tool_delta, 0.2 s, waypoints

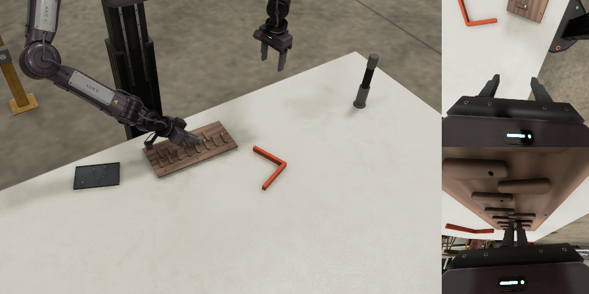R -90 1110 1060, 68 68 27, -46 12 88, 6. L 174 894 1211, 0 100 0, -65 0 76, 68. Base. Camera 1148, 0 74 68, 100 0 0

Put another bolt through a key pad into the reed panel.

R501500501500500500494 L500500500 B500500500
